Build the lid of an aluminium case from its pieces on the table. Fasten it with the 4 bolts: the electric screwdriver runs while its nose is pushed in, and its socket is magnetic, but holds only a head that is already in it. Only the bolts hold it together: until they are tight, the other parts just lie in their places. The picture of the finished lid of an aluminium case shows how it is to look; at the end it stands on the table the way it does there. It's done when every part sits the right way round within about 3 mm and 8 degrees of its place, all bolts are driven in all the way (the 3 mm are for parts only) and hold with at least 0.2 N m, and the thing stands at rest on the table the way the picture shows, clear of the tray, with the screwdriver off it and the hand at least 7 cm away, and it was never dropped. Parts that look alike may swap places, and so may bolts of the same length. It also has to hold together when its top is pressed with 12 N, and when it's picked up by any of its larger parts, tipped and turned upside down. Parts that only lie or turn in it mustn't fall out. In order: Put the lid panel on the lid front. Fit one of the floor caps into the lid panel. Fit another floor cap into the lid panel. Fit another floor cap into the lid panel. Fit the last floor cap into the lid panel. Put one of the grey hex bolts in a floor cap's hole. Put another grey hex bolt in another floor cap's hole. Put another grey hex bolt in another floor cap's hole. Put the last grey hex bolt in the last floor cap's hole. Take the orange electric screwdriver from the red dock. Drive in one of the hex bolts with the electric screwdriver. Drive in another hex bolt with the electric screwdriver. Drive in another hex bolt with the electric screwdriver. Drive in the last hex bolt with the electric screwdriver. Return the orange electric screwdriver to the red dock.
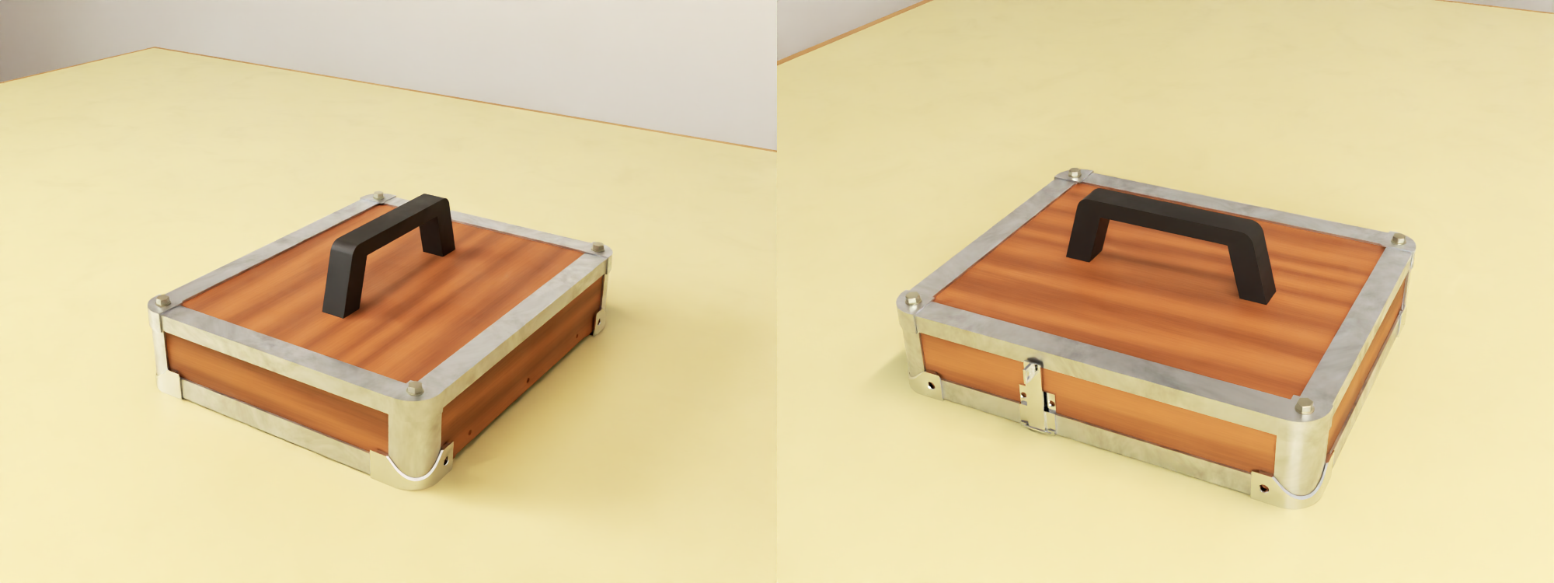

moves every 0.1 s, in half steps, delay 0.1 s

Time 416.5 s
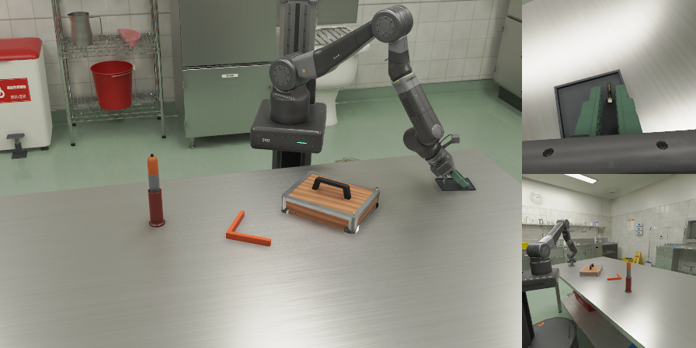C528 R669746704574566489485500401013e597618725

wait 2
R499498499500500500496
hold
R499498501
hold
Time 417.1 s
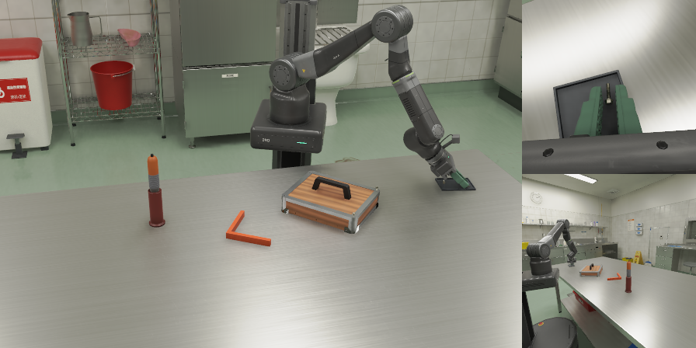C528 R669746704574567489485500401013e597618725

hold
R499500501499500499497
hold
hold
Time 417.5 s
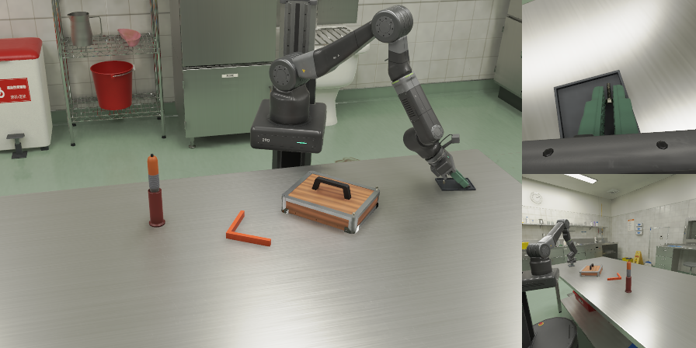C528 R669746704574566488485500401008e597618725

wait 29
R499496501
R499490501
R496480501501500501500
R489474502500500503500
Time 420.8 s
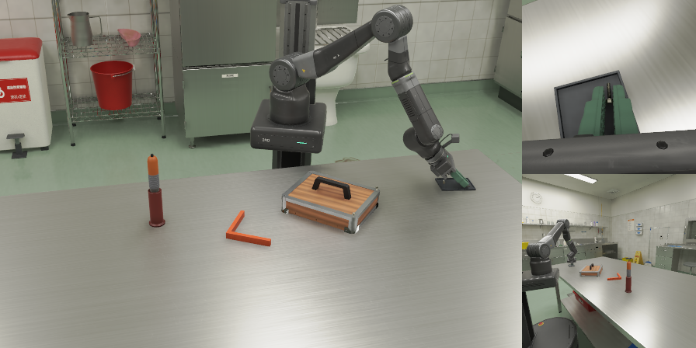C528 R669745704574566488485500401008e596616726

R470472500500498508500
R448472498501498516500
R426476499502498523500
R408484499501498531500
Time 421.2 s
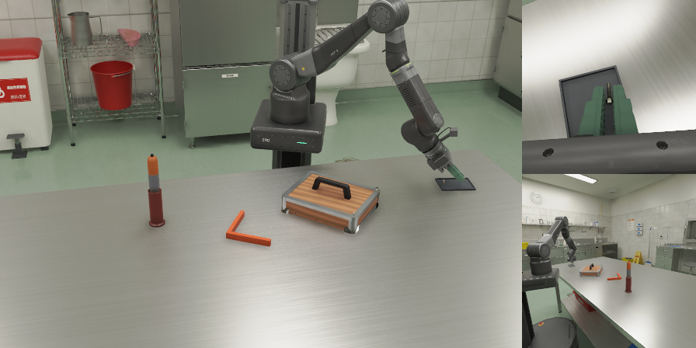C528 R661739704569572490486499401008e591607731

R397488498501496534500
R393488497499496535500
R391488498499498535500
R391490498499498535500
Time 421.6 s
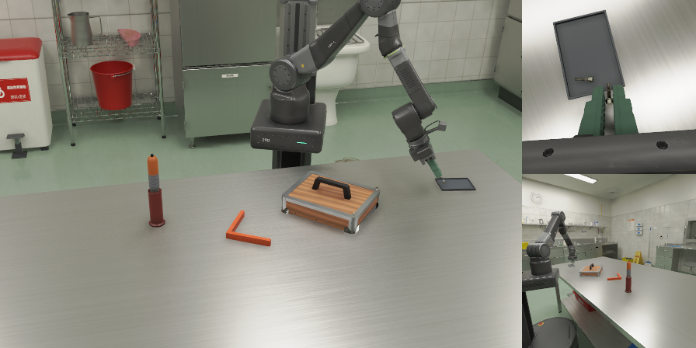C528 R639736703550586493490497401008e586598738

R391490501499498535500
R391486501501498537500
R391486501501498537500
R391490498501496537500
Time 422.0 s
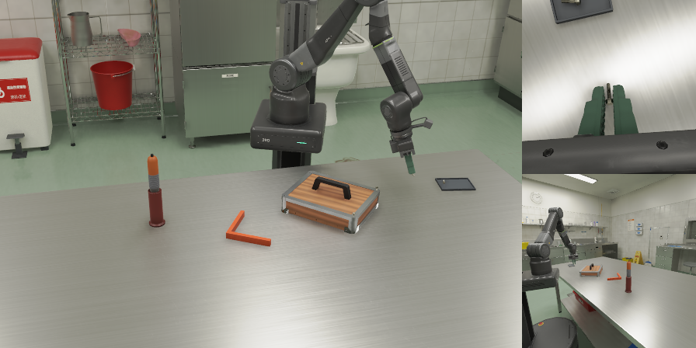C528 R617734704527596494492496400008e580592741

R390490496501496537500
R387488496499498535500
R385486498499498535500
R384486499501496537500
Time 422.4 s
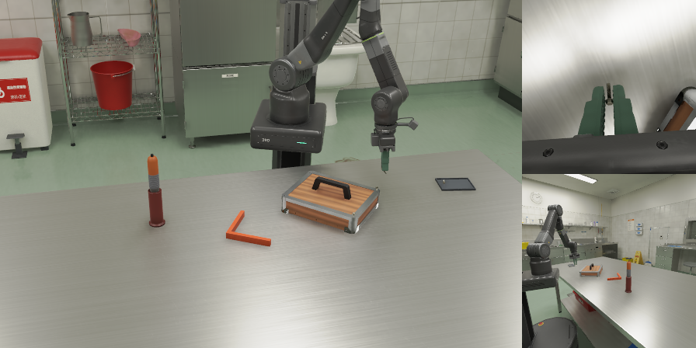C528 R594731703502600495496495400008e574588741

R385486498501496537500
R387486499502496536500
R387486499502498536500
R387486494501498537500
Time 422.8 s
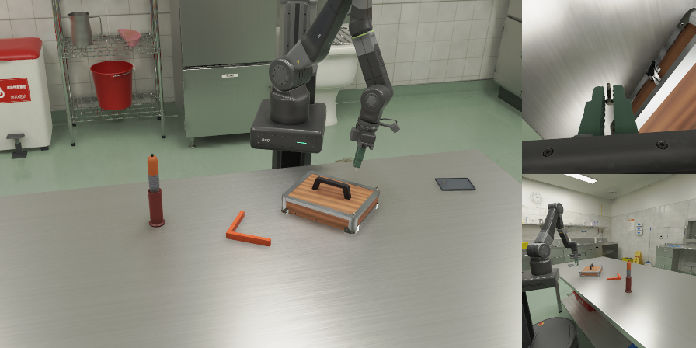C528 R570728703477597497500497400008e570587738

R391488495499496535500
R397490501501496534500
R412496503501498528500
R433504500500498521500
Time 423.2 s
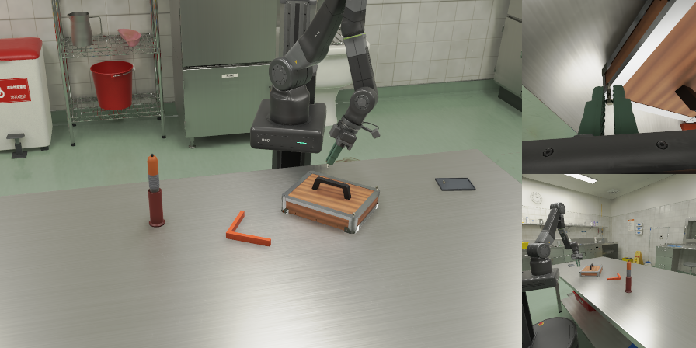C528 R549726703454589497503498400008e567588733

R457510500499498514500
R479512500
R492510500500500503500
hold
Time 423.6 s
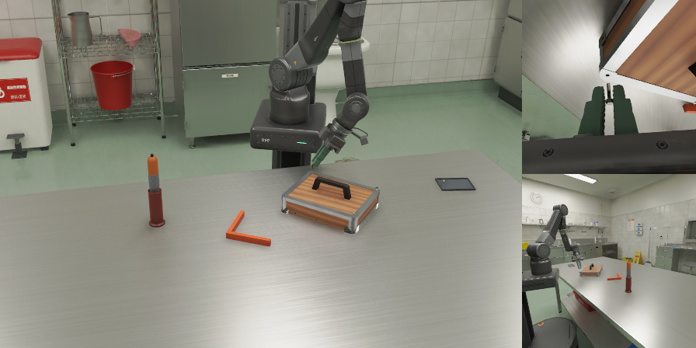C528 R541728702447585496504498400008e568591730

R499502501
hold
hold
hold
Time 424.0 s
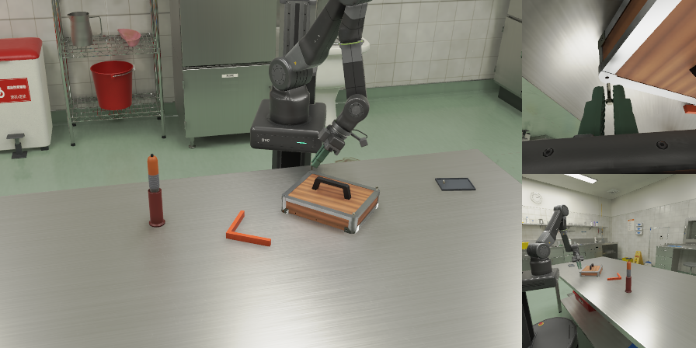C528 R541729702447585496504498400008e568591729

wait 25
R497500503
R498502504
R498504504
R499506501
R497506500
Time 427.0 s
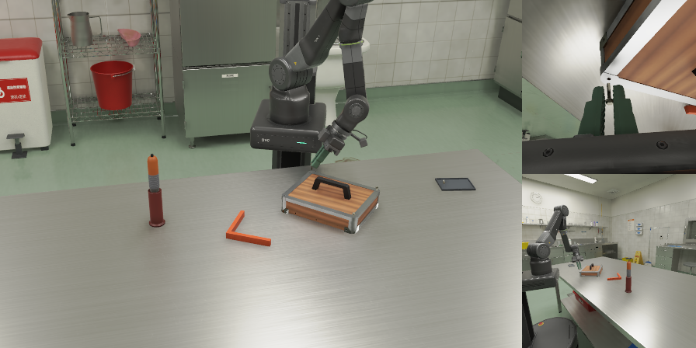C528 R541730703447584496504498400008e569592728

R500506500
R500504500
R500502500
R499502501
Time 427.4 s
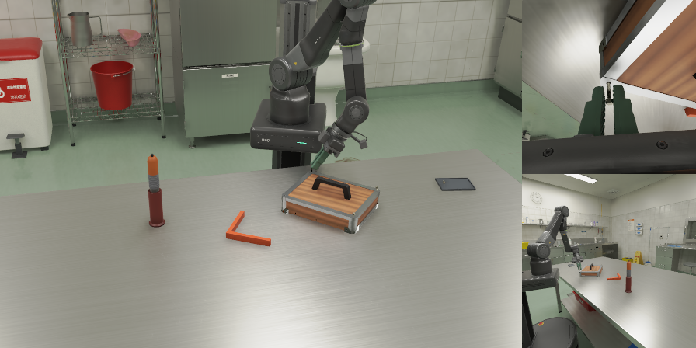C528 R541731702447585497504498400008e570593727

hold
hold
R499500501
hold
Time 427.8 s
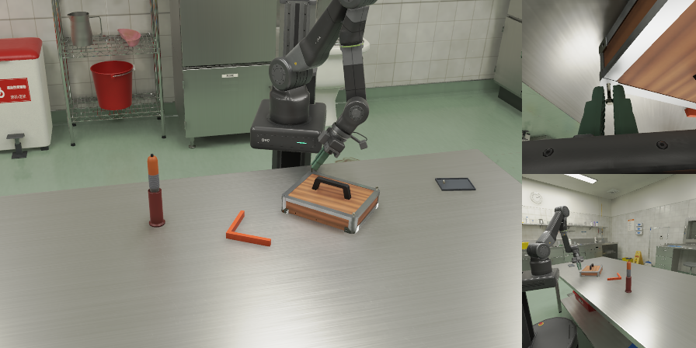C528 R541731703447585496504498400008e570593727

hold
hold
hold
hold
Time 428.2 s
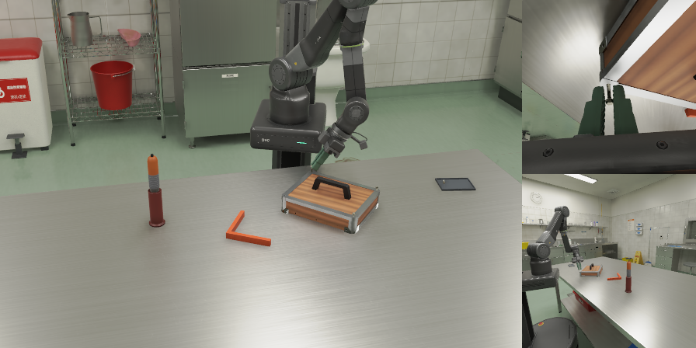C528 R541731703447585496504498400008e570593727

hold
hold
hold
hold
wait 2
